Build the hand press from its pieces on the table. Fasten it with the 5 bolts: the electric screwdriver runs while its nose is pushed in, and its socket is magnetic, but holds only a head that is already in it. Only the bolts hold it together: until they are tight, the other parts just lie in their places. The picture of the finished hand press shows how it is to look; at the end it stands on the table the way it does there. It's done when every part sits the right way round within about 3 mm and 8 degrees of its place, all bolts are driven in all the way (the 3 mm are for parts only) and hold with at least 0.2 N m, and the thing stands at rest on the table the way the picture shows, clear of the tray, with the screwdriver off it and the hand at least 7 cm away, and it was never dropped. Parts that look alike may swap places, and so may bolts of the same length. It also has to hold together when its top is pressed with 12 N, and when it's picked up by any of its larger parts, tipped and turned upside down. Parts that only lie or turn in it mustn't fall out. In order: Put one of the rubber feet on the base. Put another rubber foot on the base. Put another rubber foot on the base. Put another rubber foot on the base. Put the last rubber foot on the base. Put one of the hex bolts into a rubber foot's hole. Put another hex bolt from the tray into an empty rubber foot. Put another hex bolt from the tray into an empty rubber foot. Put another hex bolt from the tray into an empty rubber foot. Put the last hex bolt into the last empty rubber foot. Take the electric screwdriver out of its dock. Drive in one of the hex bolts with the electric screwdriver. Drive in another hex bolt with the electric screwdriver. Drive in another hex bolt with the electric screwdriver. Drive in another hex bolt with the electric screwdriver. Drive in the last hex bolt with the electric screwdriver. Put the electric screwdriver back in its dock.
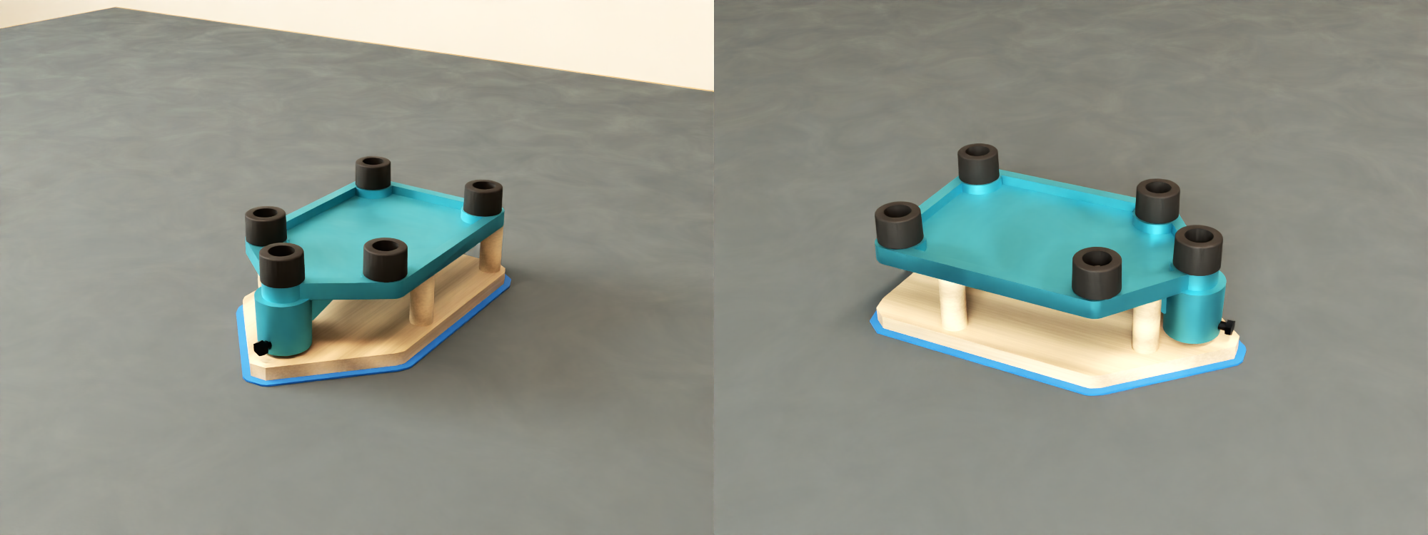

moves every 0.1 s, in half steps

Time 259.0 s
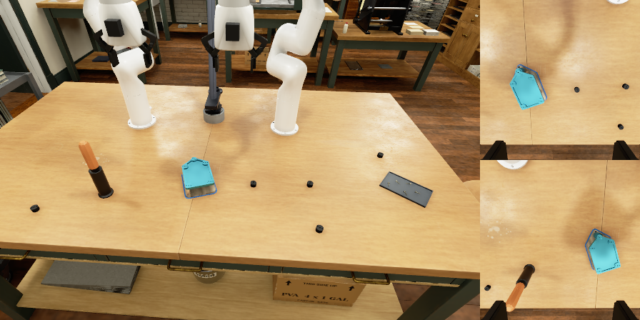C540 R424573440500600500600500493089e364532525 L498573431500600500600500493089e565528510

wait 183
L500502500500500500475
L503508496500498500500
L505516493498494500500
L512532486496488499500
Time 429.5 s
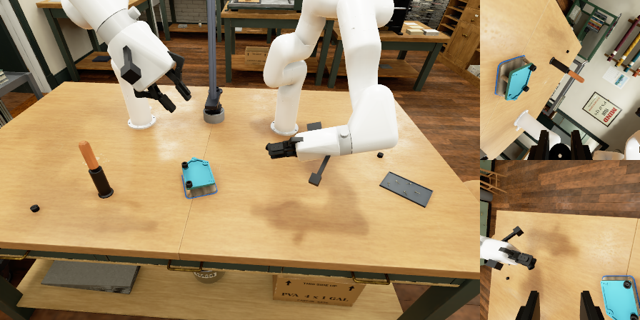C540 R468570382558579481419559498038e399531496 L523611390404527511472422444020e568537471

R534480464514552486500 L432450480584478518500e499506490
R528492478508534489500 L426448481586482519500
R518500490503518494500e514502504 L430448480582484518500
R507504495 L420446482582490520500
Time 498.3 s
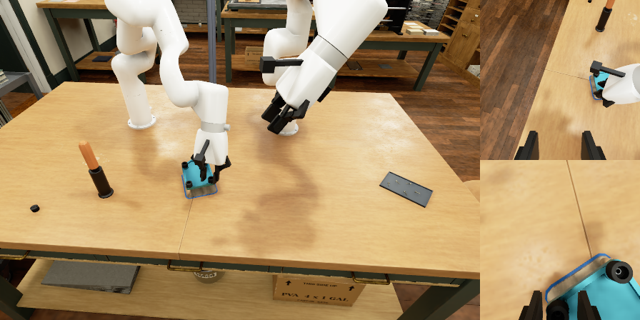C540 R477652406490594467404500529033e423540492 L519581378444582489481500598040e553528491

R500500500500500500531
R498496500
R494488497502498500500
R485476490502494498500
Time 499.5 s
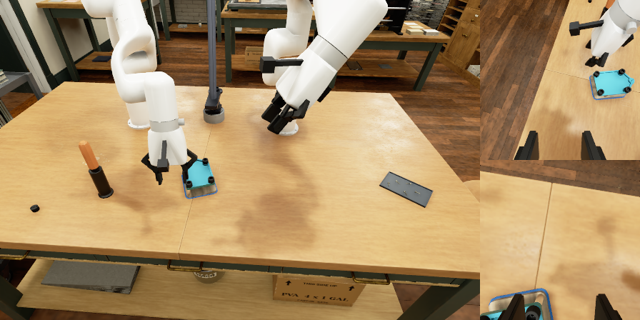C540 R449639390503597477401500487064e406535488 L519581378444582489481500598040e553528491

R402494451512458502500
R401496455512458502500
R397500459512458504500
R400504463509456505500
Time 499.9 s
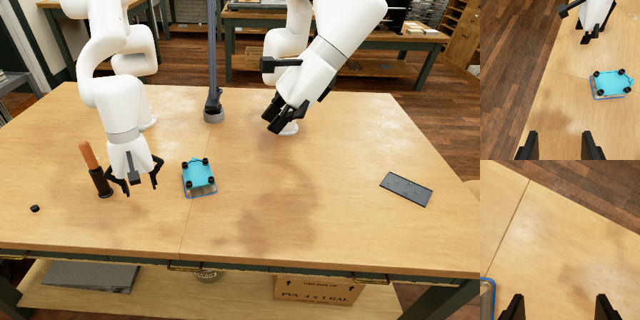C540 R429639380506599487409500458064e400536482 L519581378444582489481500598040e553528491

R400504465509456505500
R395510470511456508500
R393508474509456507500
R396510481509456507500
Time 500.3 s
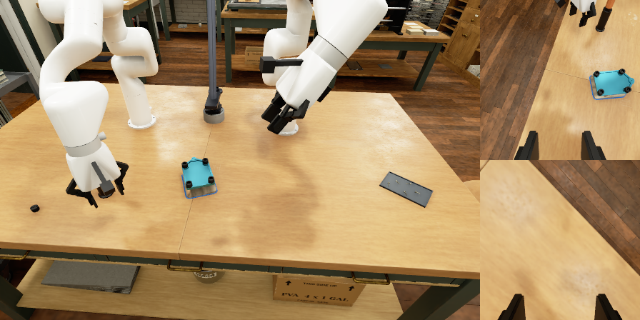C540 R410640374505600494424500435064e395540476 L519581378444582489481500598040e553528491

R389510482507456509500
R393514488507456509500e481516475
R394514493506458511500
R391516498506458511500
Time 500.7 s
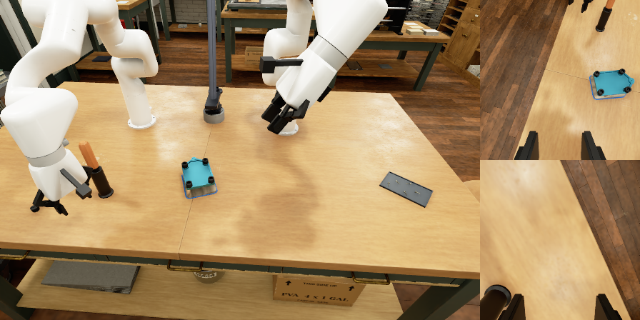C540 R385643371499600501452500412064e391543470 L519581378444582489481500598040e553528491

R389516502504458511500
R394518505503456510500
R396520507502456512500
R393524513502458512500
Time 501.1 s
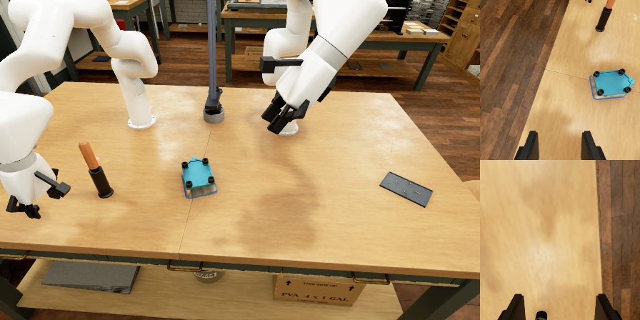C540 R363646372490600502481500402064e385545468 L519581378444582489481500598040e553528491

R393526515500458512500
R397524515500460512500
R398528517500460512500
R408534519499464510500
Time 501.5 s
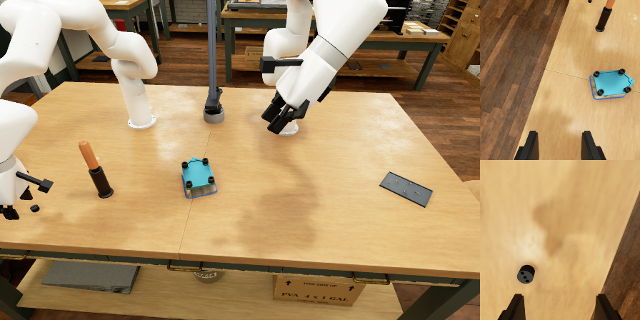C540 R341652375482598498511500401064e378546468 L519581378444582489481500598040e553528491

R417538516497468508500
R435536513497474508500
R448532511497480506500
R467528507497486504500
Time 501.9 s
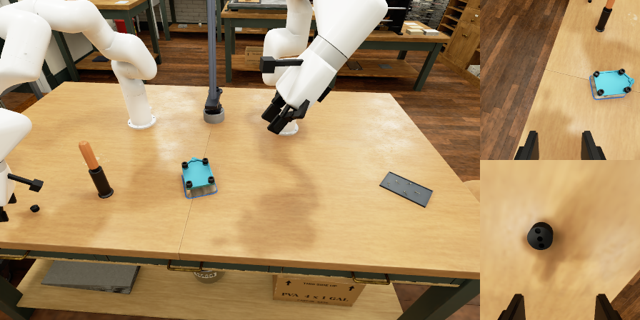C540 R328658378478597493529500404064e373548467 L519581378444582489481500598040e553528491

R481520503
R496510499
R498504502500500502500
R498502502
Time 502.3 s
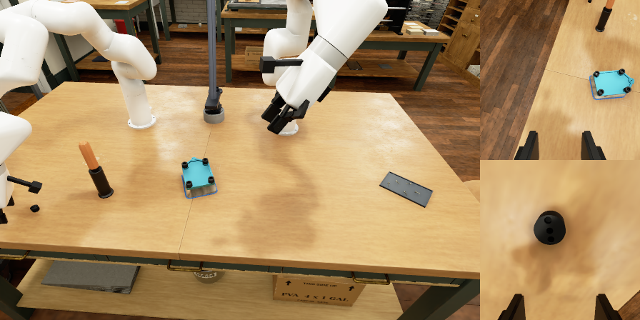C540 R324662379477597491533500406064e371549467 L519581378444582489481500598040e553528491

hold
hold
hold
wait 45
R502498502500500498472
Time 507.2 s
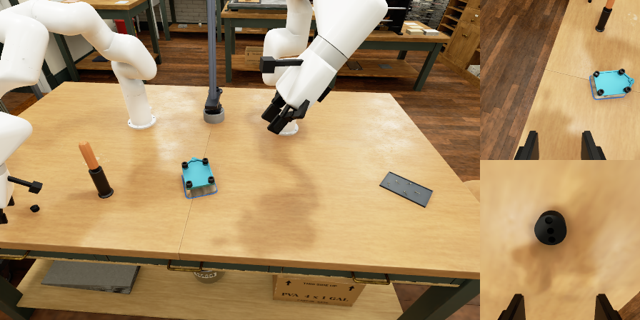C540 R324662379477597491534500406064e372549466 L519581378444582489481500598040e553528491

R508496503503500492500
R515494506506500485500
R527494510511500469500
R534494515517500454500
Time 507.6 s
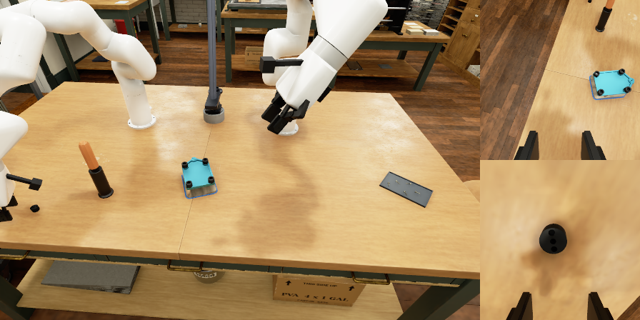C540 R326661380484599494534500406052e369549468 L519581378444582489481500598040e553528491

R540494520523500439500
R546496519525500429500
R542500518525500427500
R536504517524500431500
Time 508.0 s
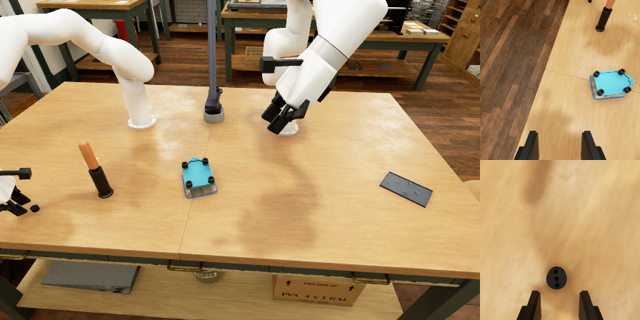C540 R336660384532594512534500406036e357558465 L519581378444582489481500598040e553528491

R532508515521500442500
R523508511514500458500
R513508506508500475500
R508508503504500486464
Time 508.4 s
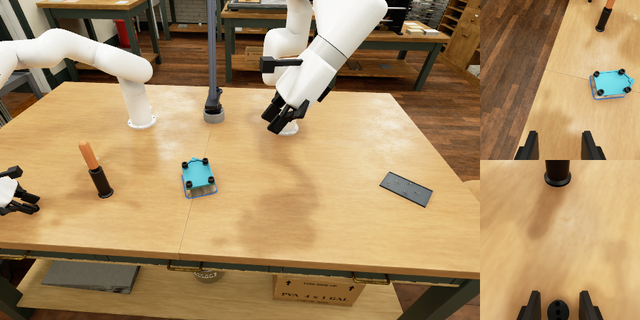C540 R341662386559578521534499406036e348573461 L519581378444582489481500598040e553528491

hold
hold
hold
hold
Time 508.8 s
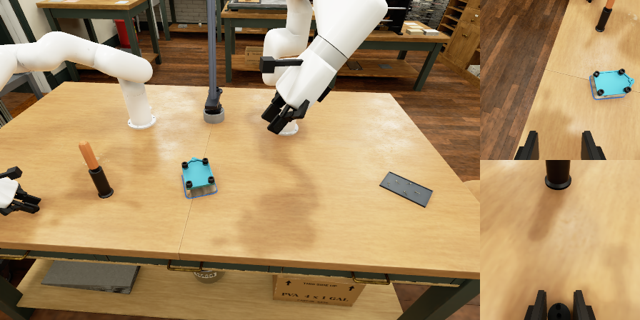C540 R341662386561577521534499406025e348574460 L519581378444582489481500598040e553528491

hold
hold
hold
hold
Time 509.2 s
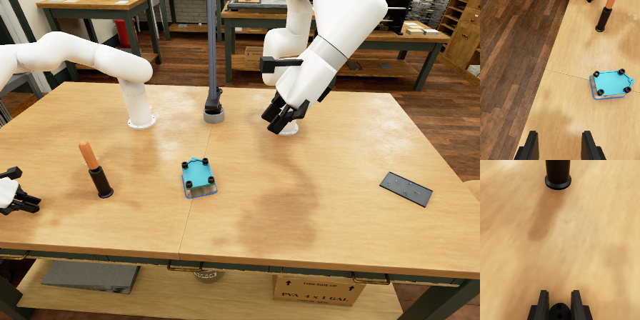C540 R341662386561577521534499406021e348574460 L519581378444582489481500598040e553528491

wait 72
R502498500 L500498500500500500503
R504492499502502500500 L500492500500500500503
R507482497504504501500 L498484500502498500503
R516466490508510503500 L492468499506490501503
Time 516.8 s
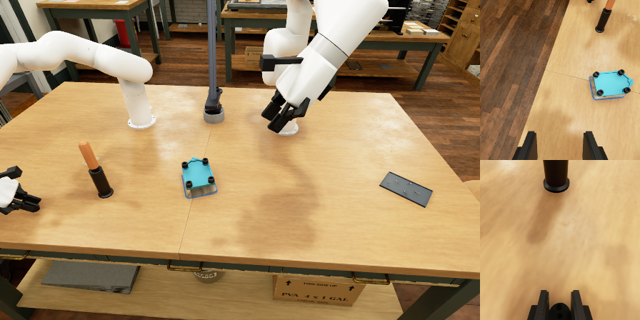C540 R342661386561576522533501405020e348574460 L519579378444582489480500598043e553528491

R526452486511516506500 L484454498514480504495
R544438478519526507500 L472442498521468507500
R557434472527536508500 L462442498529456508500
R569436468531544509500 L450448497535446511500
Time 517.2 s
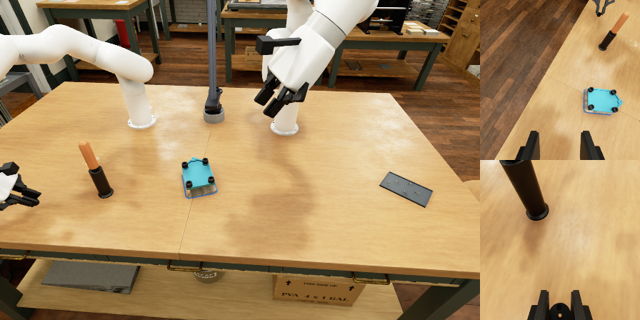C540 R350649382561577520515515402020e353568461 L514569377443581488460485590038e553528491

R578438465535548511500 L444456496538438514500
R578444465537552511500 L442472498540436514500
R582446464539554512500 L440480497540436514500
R584446466539558512500 L433492500542438514500
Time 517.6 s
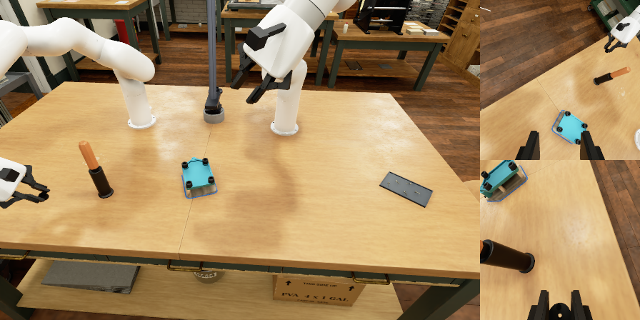C540 R366637374562577518477540411020e361562460 L502562377441579485429458556038e551528491

R588448468539558510500 L436504499542438516500
R587452470541560510500 L431514502538442516500
R589454475543562510500 L433522504534448513500
R592452479545564509500 L437526505527460510500
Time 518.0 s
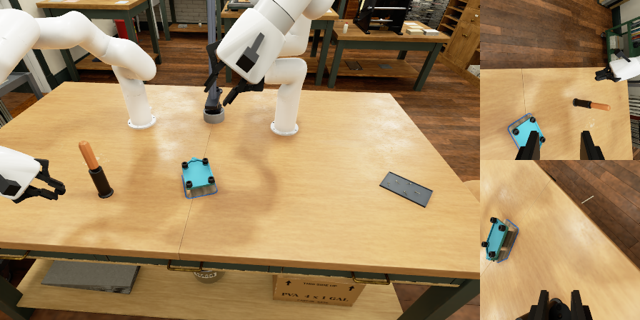C540 R385627368563576514441559445020e369556460 L488564377440578482420440509038e550528491

R591452483546564507500e547474509 L453528503517472509500
R595454490548564503500 L469524502509484505500
R596452494549564499500 L479516505504494503500
R589454499550562493500
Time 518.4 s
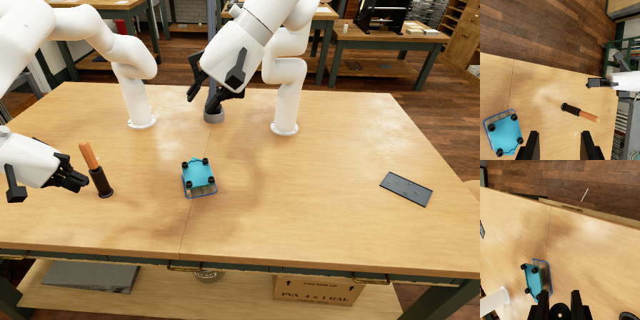C540 R404617366566574510426567498020e378551463 L480568377439577481423437493038e549528491

R596454504555562486500
R598452510558558478500
R593454516556554474500
R592456520559552468500
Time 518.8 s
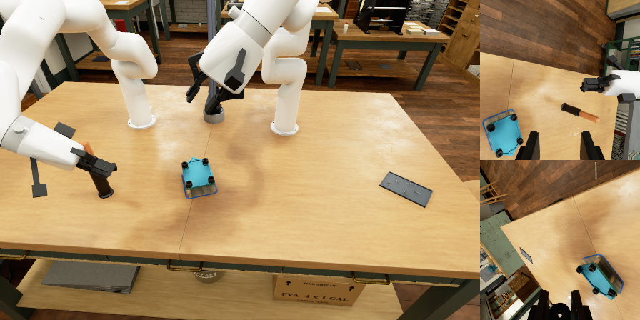C540 R424607367579561507446565553020e382546467 L480569378439577481423437493038e549528491

R596452524562548465500
R589456527562542461500
R585456529561536456500
R588458533564530453500
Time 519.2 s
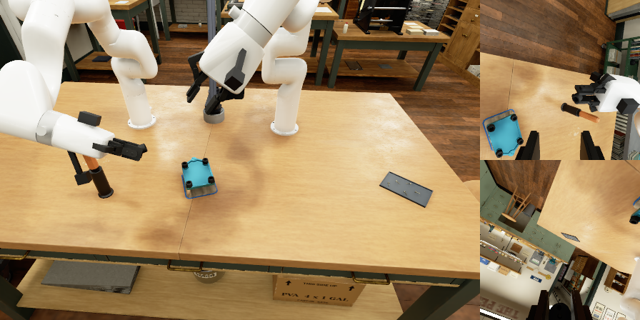C540 R443598373594534502484541590020e385541473 L480569378439577481423437493038e549528491

R586454533562524450500
R582454530558518448500
R581454530554512449500
R569460524543506456500
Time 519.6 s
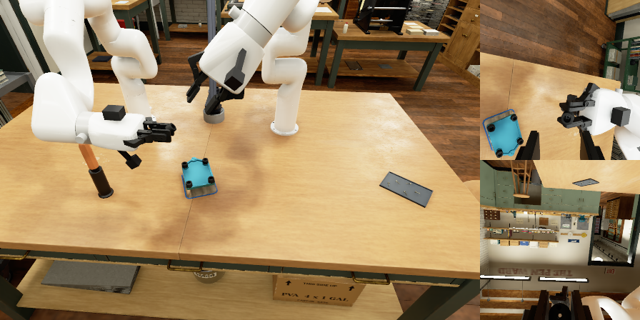C540 R460588379600500496504501600020e386539476 L480569378439577481423437493038e549528491

R556464518531504466500
R535476509522502477500
R521484505510500487500
hold
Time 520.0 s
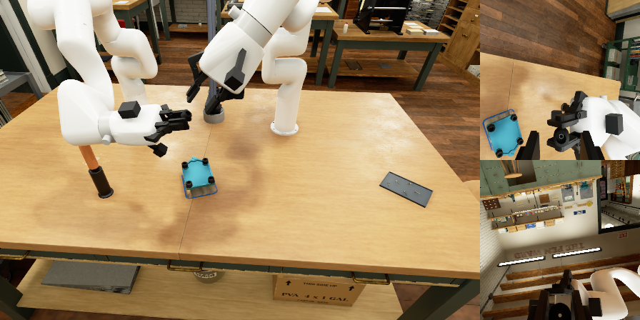C540 R469582382598483493505483598020e387539476 L480569378439577481423437493038e549528491

R504498503500500498500
hold
R500500500
hold
hold
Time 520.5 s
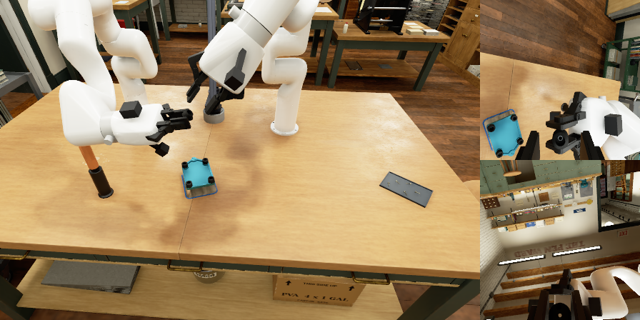C540 R469582382598482493504483598020e387539476 L480569378439577481423437493038e549528491

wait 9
L498502500500498500496
L494506501
L488512502
L483520504
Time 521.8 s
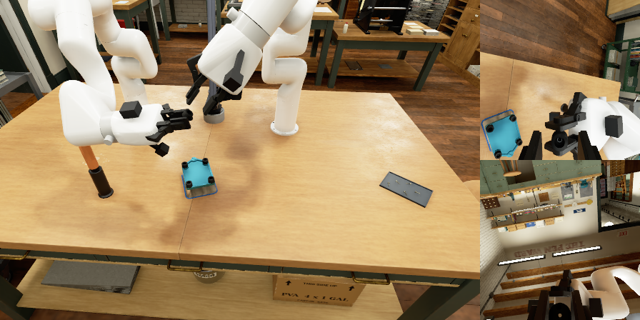C540 R469582382598482493504483598020e387539476 L479569378439577480423437492034e549528491

L479528505
L477528507
L479522505
L488516502500500500500
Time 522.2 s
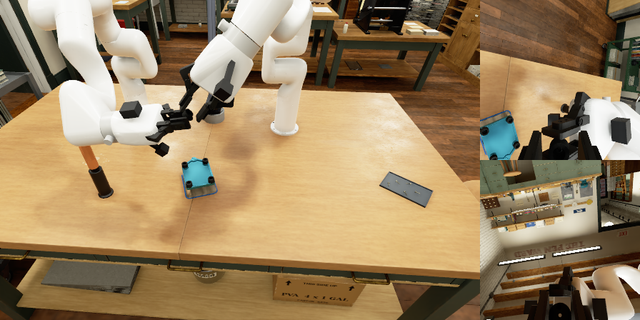C540 R469582382598482493504483598020e387539476 L475575379439577481423437492034e548529490

L494508501
L496502501
hold
L500500500
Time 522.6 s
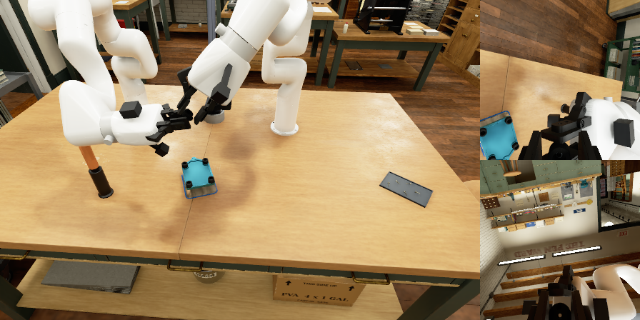C540 R469582382598482493504483598020e387539476 L474576379439577481423437492034e548529490

L502500500500500500466
hold
hold
L500500498
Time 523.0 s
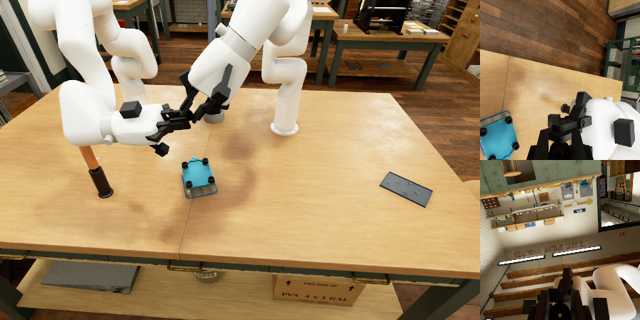C540 R469582382598482493504483598020e387539476 L474576379439577481423437492021e548529490

hold
hold
hold
hold
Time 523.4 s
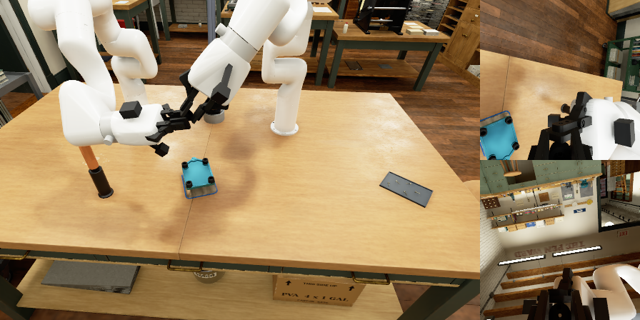C540 R469582382598482492504483598020e387539476 L474576379439577481423437492020e548529490

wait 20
R500500500500500500520
hold
hold
hold
